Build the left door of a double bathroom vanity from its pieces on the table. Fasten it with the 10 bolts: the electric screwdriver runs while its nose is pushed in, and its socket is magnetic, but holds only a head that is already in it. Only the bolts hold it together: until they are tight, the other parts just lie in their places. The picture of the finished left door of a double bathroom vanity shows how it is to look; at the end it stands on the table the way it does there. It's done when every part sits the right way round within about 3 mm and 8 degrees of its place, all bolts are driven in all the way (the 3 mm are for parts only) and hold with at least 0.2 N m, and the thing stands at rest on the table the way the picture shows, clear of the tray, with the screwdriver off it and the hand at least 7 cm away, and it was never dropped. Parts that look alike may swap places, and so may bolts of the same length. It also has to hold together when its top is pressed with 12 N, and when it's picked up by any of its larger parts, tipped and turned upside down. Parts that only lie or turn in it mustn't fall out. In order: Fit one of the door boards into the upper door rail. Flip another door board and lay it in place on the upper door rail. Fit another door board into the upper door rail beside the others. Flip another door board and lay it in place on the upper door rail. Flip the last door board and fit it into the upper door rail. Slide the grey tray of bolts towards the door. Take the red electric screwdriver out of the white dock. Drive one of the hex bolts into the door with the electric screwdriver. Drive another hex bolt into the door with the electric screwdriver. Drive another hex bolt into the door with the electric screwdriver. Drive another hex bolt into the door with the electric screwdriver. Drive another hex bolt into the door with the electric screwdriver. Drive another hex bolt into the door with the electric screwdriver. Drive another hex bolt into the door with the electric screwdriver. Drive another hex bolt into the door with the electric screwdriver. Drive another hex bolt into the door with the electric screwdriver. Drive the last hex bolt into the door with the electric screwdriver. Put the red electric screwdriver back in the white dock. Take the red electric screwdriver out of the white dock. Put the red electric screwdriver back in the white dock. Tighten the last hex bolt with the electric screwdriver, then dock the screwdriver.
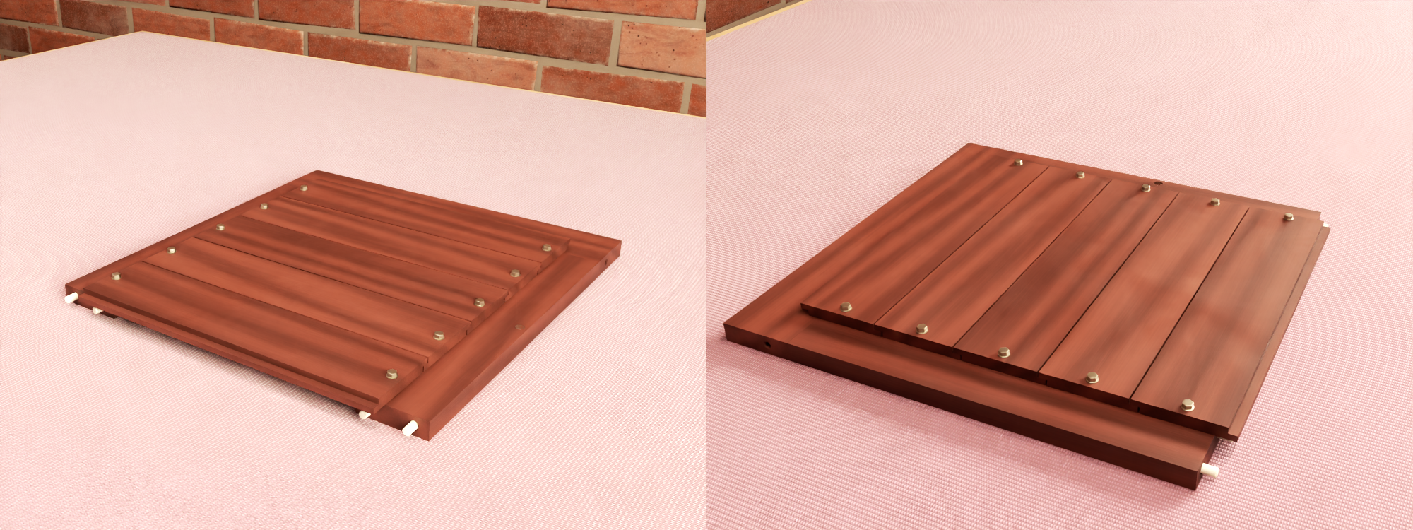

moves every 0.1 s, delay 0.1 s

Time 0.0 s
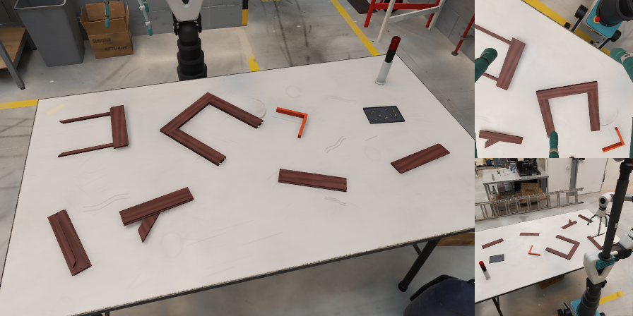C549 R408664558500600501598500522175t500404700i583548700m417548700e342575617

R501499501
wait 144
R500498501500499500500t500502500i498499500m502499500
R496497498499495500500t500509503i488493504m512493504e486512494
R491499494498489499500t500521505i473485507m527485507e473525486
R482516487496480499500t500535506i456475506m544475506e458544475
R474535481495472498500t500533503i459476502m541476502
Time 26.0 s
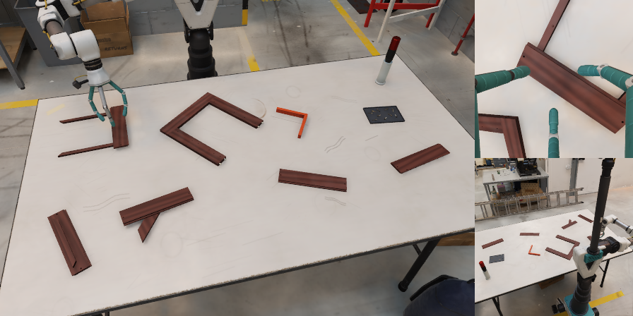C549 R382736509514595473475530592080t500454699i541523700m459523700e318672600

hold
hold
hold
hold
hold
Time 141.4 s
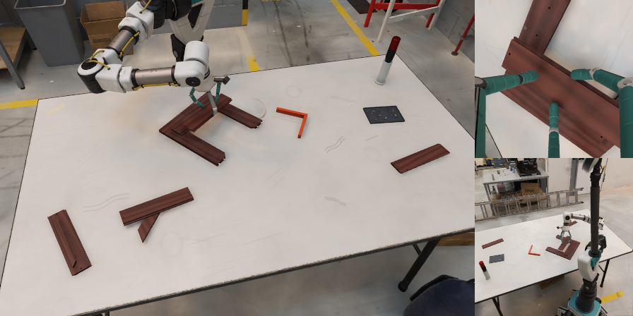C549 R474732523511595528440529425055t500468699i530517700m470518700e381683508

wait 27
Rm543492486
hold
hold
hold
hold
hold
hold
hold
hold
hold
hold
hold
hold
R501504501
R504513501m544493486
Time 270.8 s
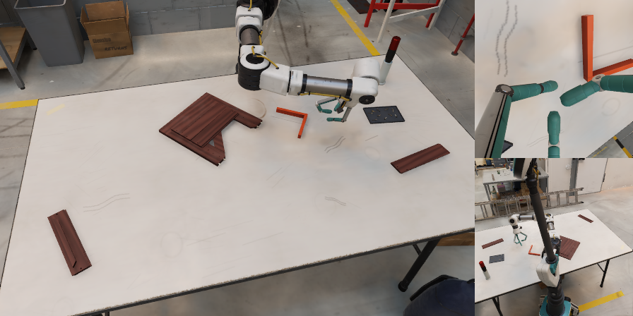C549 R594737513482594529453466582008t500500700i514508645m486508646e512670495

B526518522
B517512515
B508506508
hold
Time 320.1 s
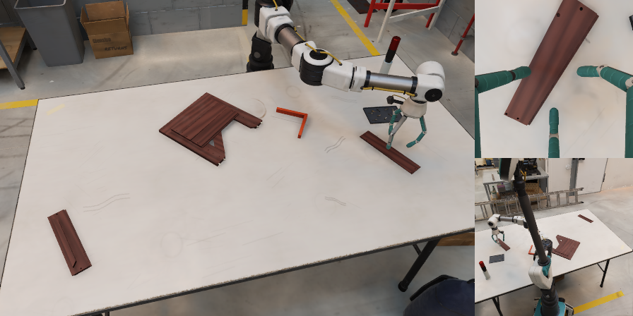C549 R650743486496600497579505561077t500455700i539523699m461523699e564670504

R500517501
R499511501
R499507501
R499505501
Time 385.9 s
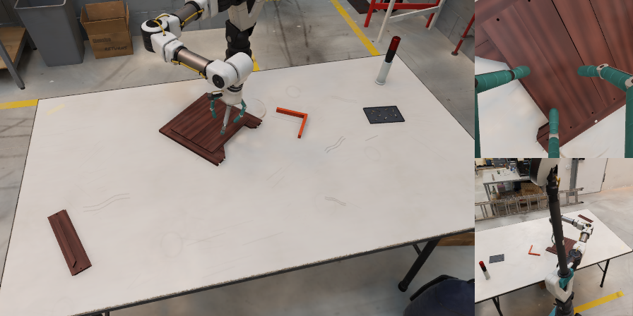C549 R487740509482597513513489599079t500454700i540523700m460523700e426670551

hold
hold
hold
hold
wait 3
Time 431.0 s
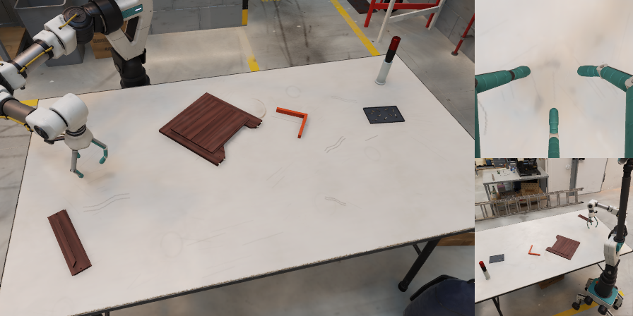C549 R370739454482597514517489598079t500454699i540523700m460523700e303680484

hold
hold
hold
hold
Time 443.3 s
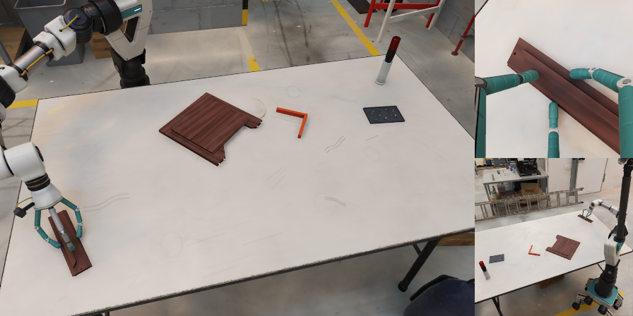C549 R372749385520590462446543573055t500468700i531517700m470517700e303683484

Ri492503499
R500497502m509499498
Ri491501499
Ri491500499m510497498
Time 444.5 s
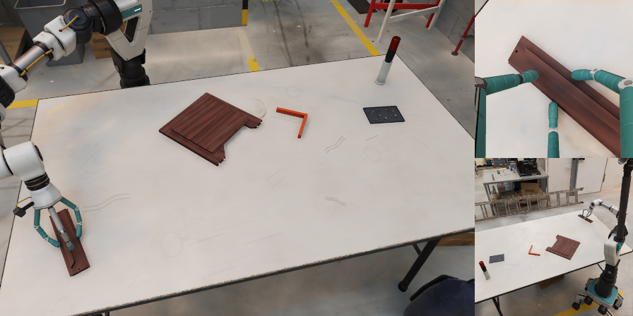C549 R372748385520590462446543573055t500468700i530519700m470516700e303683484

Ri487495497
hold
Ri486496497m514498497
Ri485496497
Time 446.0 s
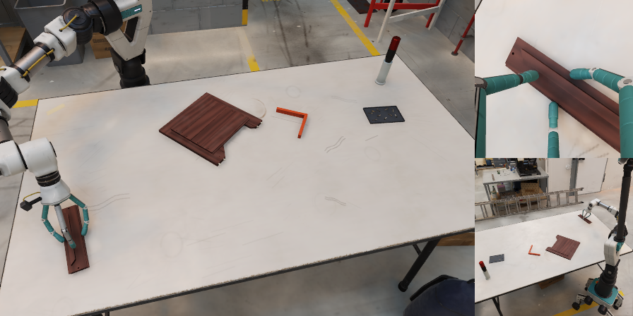C549 R375748388510591461464540584055t500468700i530516700m470517700e307683483

R512497512499525500500i481497496m519498496
R512497512499525500500i480497496
R512497513498525500500e520503492
R510497511498520500500m520497496
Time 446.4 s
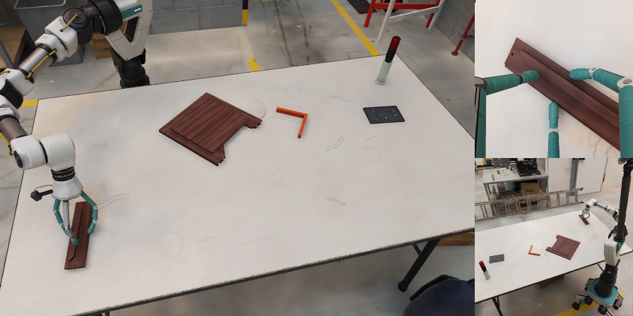C549 R378748391499591459489541591055t500468700i530516700m469517700e311685481

Ri479497496
R503498504m521497495
Ri478497495
Rm521496495
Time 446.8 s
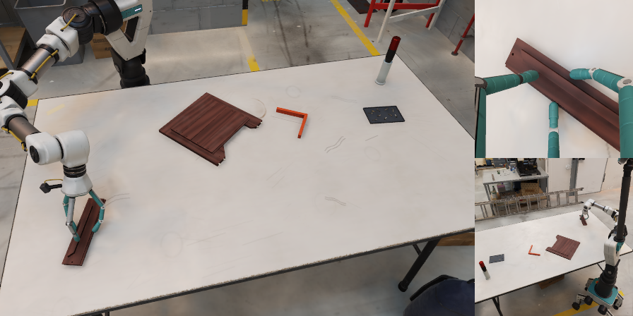C549 R380748393492591458505542591055t500468700i530516700m470517700e315685479

Rm522496495
Ri477497495
Rm523496494
R500499502
R500500502i476497495
R500502502m524496494
R500502501i475497494m524495494
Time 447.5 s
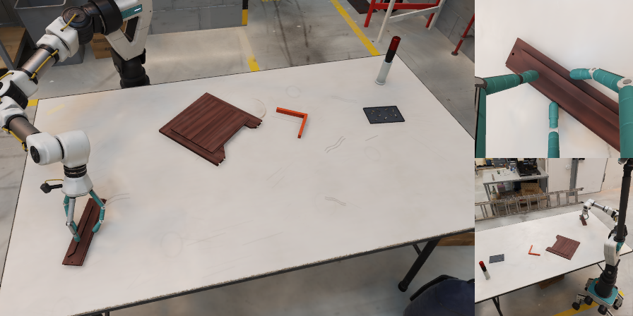C549 R380748393492591458504542591055t500468700i530516700m470517700e315685479

R500502501
Rm525495494
Ri474497494m525495493
R500500501m526495493
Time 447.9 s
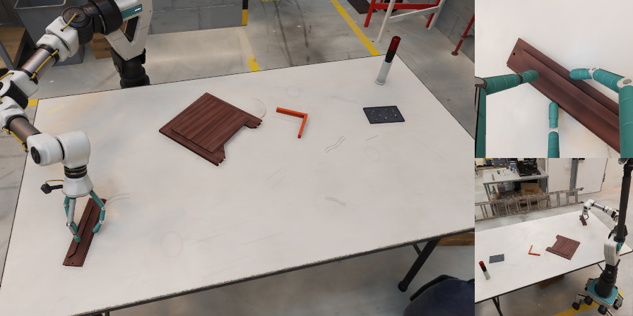C549 R380749393492591458504542591055t500468700i530516700m470517700e315685479

Ri473497494
hold
Rm527495493
Ri472497493
hold
Rm528495493
Ri471497493
R500500500t500496500i475500494m525497493
hold
R500500499t500495500i476501494m523498494
R500500499500500500500t500496500i478502495m522499494
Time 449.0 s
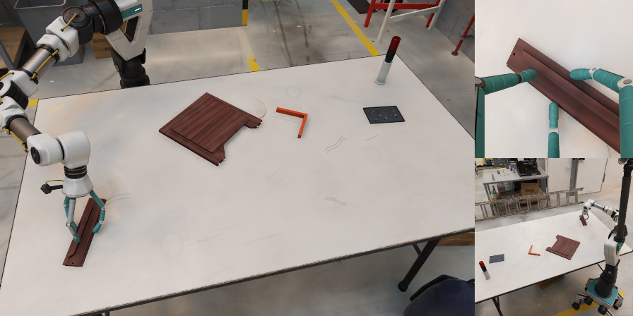C549 R380749393491591459504542591057t500464700i530517699m469517699e315685479

R500500499t500496500i479502495m521499495
Rt500496500i482503496m518500495
Ri484503496m517500496
Ri485503497m516499496
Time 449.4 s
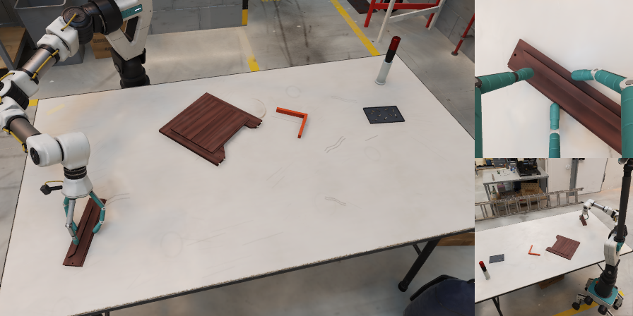C549 R380749392491591459504542591062t500459700i530519699m469520699e316685479

Ri486503497m515499497
Ri487503498m514499497
Ri488503498m512499498
Ri490504499m511499498
Ri491504499m510500499
Ri492504499m509500499
Ri493504500m508500499
Ri495504500m507500499
Ri496505500m506500500
Ri497505500m504500500
Ri498505501m503500500
Ri499505501m502500500
Ri501505501m501500500
Ri502505501m500500501
Ri503505501m499500501
Ri505506501m498501501
Ri505505501m497501500
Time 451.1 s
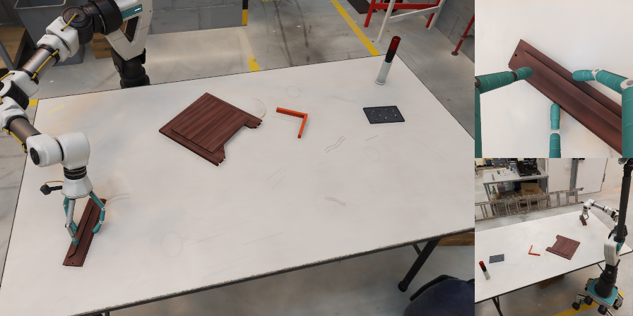C549 R380749392491591459504542591066t500458700i532523699m469520699e316685479

Ri503502500m496502500
Rt500498500i504499500m493503500
Ri503497500m493504501
Rt500498500m493504501
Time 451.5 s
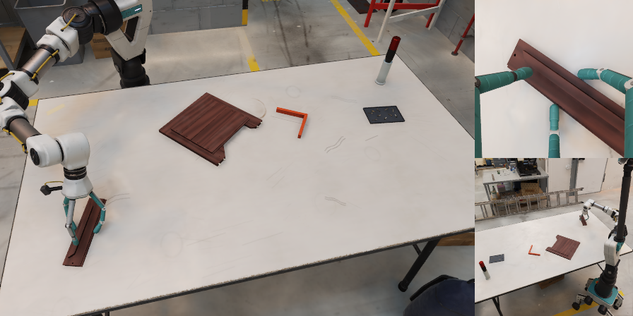C549 R380749392492591459504542591071t500457700i537525700m466520699e316685479

Ri500498500m493504501
hold
Rm493505501
Rm493505501
Rm493505501
Rm492506501
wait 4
Rm493506501
hold
R501499501m492507501
R501492501
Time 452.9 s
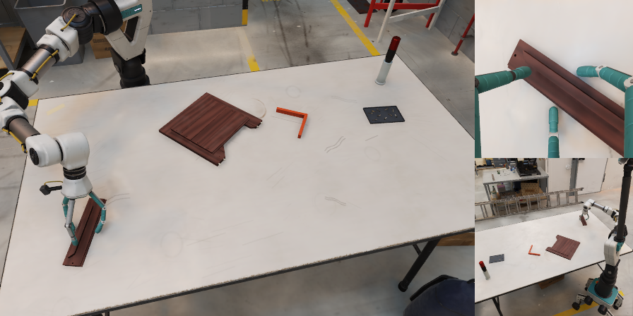C549 R380749392492591459505542591075t500456700i539522700m462521699e315685479

R501484501t500498500i502501500m491508501
R500476501m493506500
R500472501m501499500
R499478502m505495499
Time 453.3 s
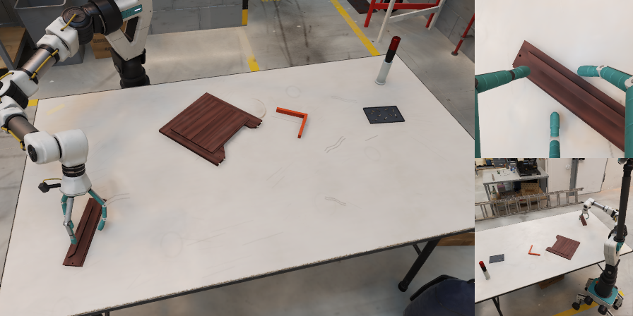C549 R380743392492591459504542591085t500454700i540523700m454528700e316684478

R500487502m506495500
hold
Rm502499500
hold
R500498501
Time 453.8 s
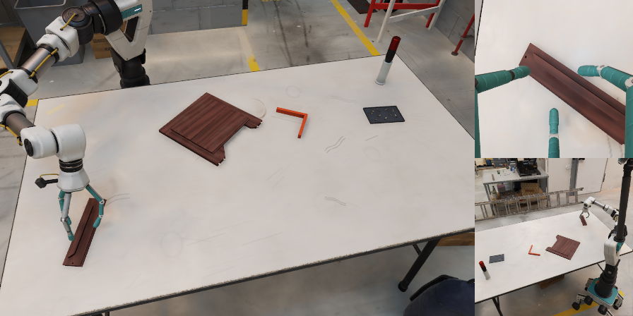C549 R380740392492591459504542591080t500454700i540523700m460524700e316683478

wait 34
R501498502502507497500
R502499503504517493500
R504499503506527489500
R505500503507534487500
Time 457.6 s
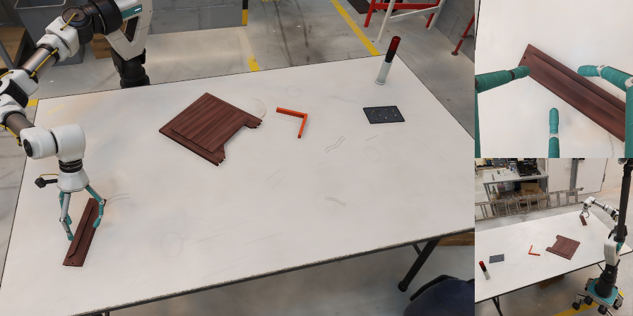C549 R380740392491592461511540591080t500454700i540523700m460523700e317683478

R505499503508538486500
R506500504508540486500
R505500504508541488500
R505501504508541489500
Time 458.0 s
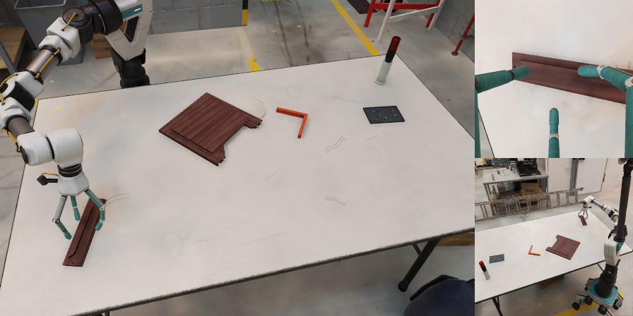C549 R382741393492596472551528581080t500454700i540523700m460523700e323685476

R505500504509541491500
R505500503509541492500
R506500504509542493500
R505500504509542494500
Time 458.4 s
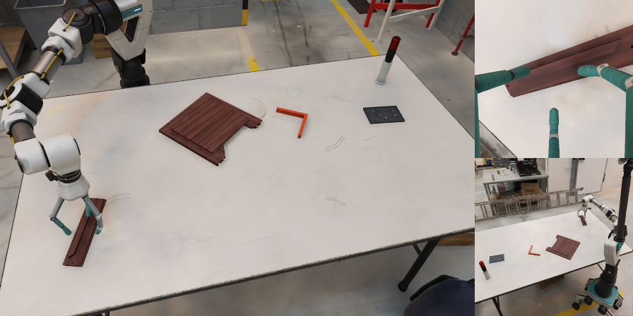C549 R383742394493599484585514552080t500454700i540523700m460523700e330685474

R505500504508541496500t500499500
R505500504508539497500
R504500504506530499500
R503499503504519499500
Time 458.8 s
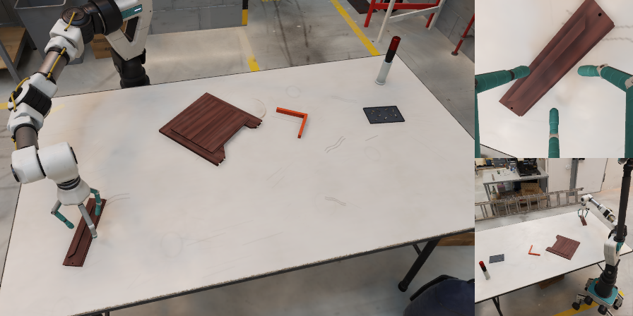C549 R385743396495600497599505509080t500453700i540523700m460523700e338685473

hold
hold
R499499502
hold
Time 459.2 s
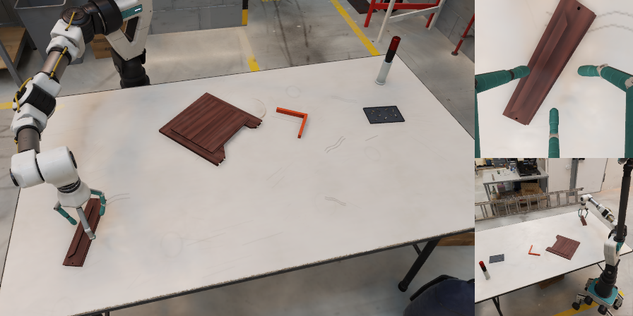C549 R386743396496600501600504493080t500453700i540523700m460523700e341684472

hold
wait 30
R500500501
R499508500
R498516499499500499500
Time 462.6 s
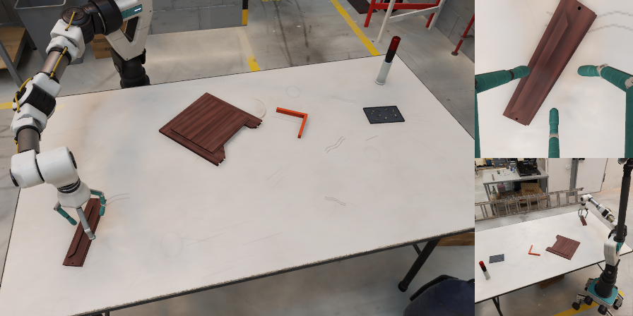C549 R386744396496600501600504493080t500453700i540523700m460523700e341684472

R498519499
R499516500499500500500
R499510501
R499507502500500500500
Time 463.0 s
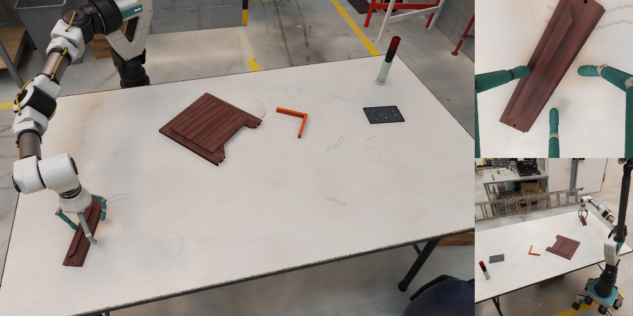C549 R385749396496600501600504493080t500453700i540523700m460523700e340686472

R498504502500500498500
R497503502
R497502502500500498500
R497503502
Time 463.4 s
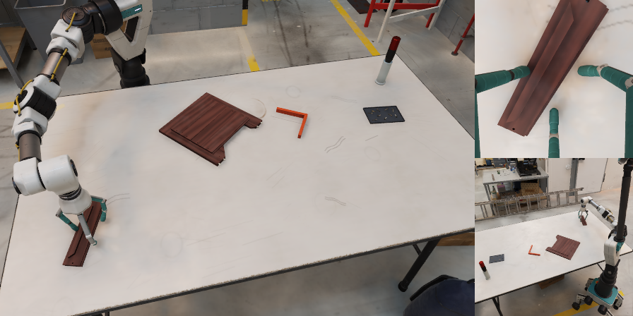C549 R385751396497600501600503493080t500454699i540523700m460523700e340687473

hold
R498502502
hold
hold
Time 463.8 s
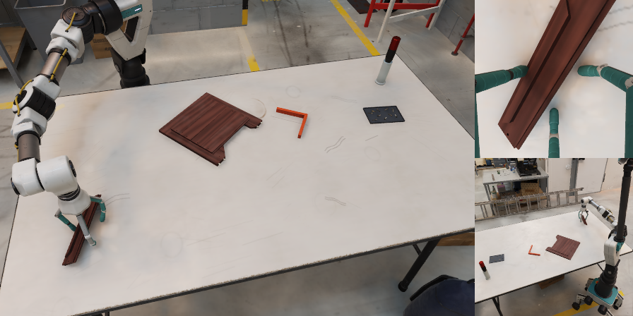C549 R384751396497600501600503493081t500452699i540523700m460524700e339688473

Rm499500500
hold
Rt500502500
hold
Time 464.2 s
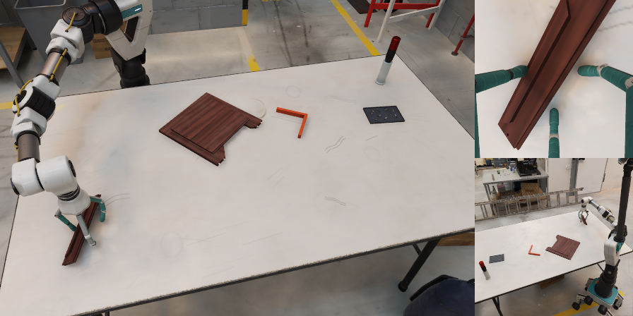C549 R384751396498600501600503493081t500452699i540523700m460524700e339688473

hold
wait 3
Rt500502500
Rt500503500m499499499
hold
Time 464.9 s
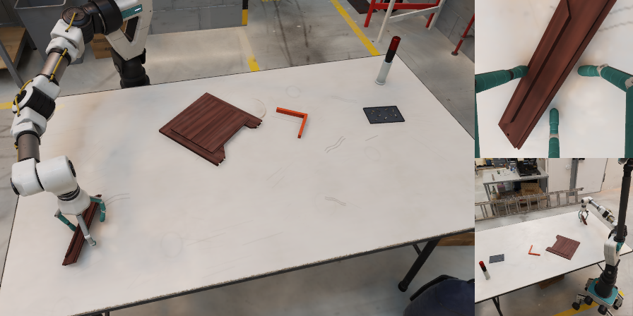C549 R384751396498600501600503493081t500452699i540523700m460524700e339688473

hold
Rm500500501
hold
hold
Rm501501500
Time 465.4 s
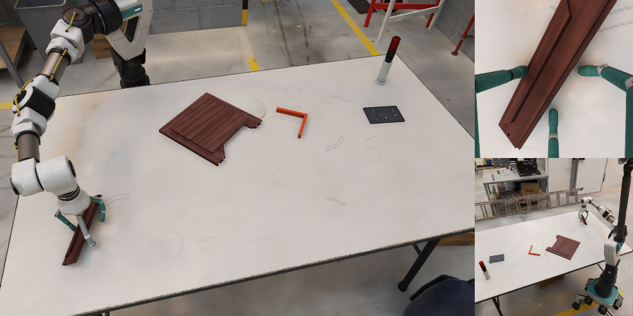C549 R384751396497600501600503493081t500453699i540523700m459523700e339688473

Rt500502501
hold
hold
Rt500503500
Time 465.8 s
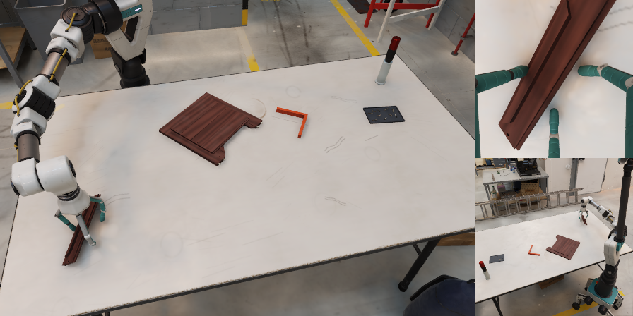C549 R384751396497600501600503493081t500453700i540523700m460524700e339688473

hold
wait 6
Rt500503499
hold
hold
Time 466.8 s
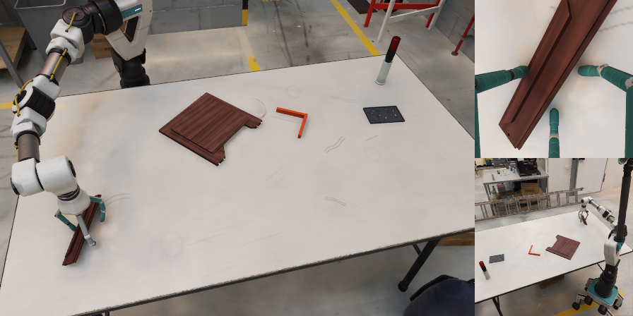C549 R384751396497600501600503493080t500454699i540523700m460524700e339688473

hold
hold
hold
Rt500501501
hold
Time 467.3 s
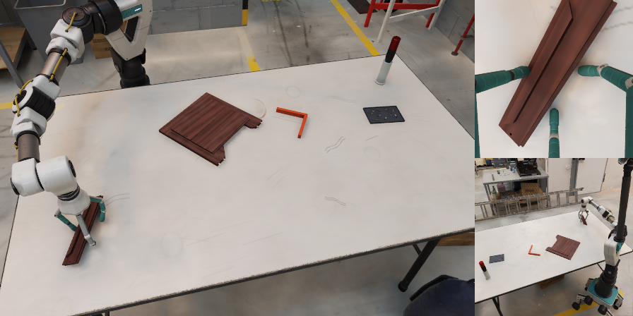C549 R384751396497600501600503493080t500454699i540523700m460524700e339688473

R500500502
R499500502
R497500502t500503500i497498500m503498500
R496500503t500508499i490494499m510494499
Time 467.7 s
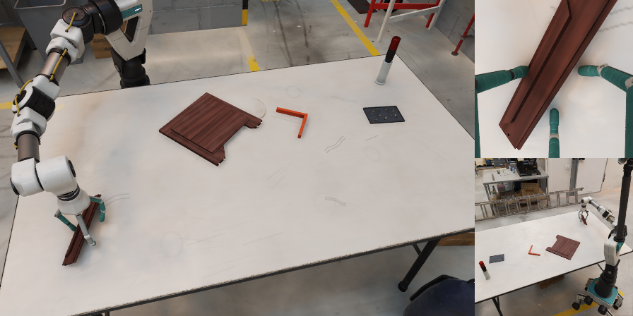C549 R383751396497600501600503493080t500453700i540523700m460524700e339688473

R495500503t500508499m510494499
R495500503t500509499i491495499m509494499
R495499502
R495499502
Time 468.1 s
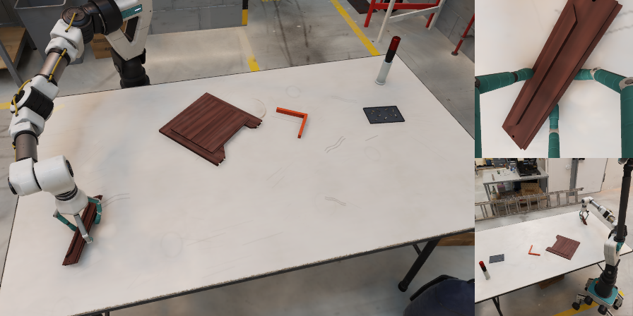C549 R381751396497600501600503493056t500462698i529517699m472516698e337688473

R494499502t500509500i493496499m506496499
R494499502500500499500
R493498502500500498500t500508499i494496499m506497499
R494498503t500508499i495497499m505497499
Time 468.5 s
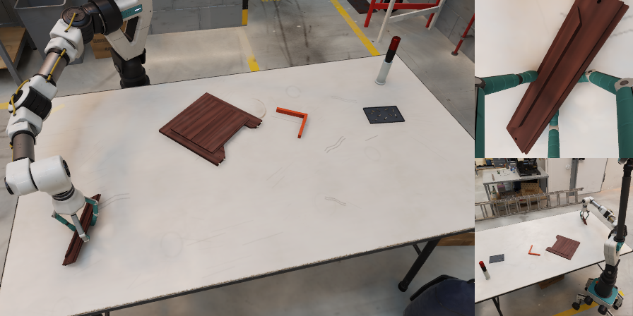C549 R380751396498600501600502493042t500469698i522513698m477513698e335688474

R492498503500500497500m505497500
R491497503500500495500t500506500i496498500m504497500
R490497502499500492500t500506500i496498500m504498500
R489497502499500490500t500506500i496497500m504497500
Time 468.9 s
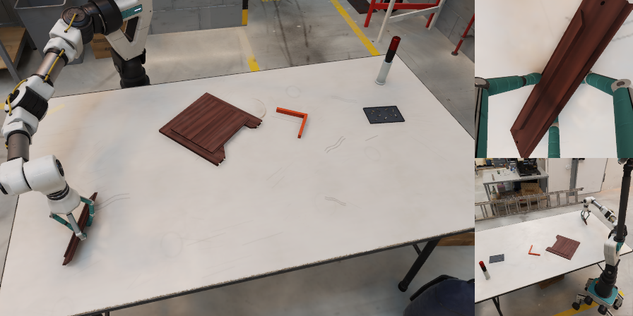C549 R377751396503600501600497493030t500475698i517510697m483510697e330689475

R488497502499500488500t500508499i494496499m506496499
R487496502499500486500t500508498i493495498m507495498
R487495502499500485500t500508498i493496498m507496498
R486495502499500484500t500504500i498498500m502499500
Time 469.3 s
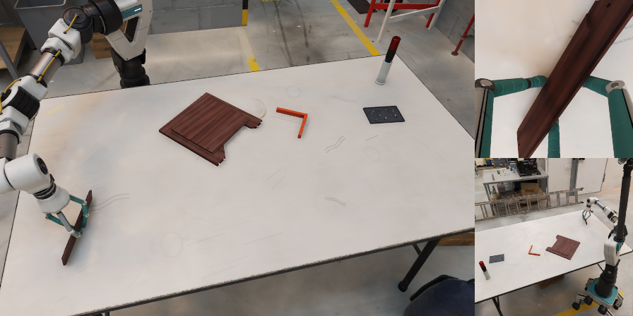C549 R374751396517599499598483493014t500483697i510506696m490506696e321690478

R487496503500500484500t500502500i500500501
R488496502500500483500t500498501i505502502m495502502
R488497502499500482500t500494502i509504503m491504503
R487497502499500480500t500493502i510505503m490505503
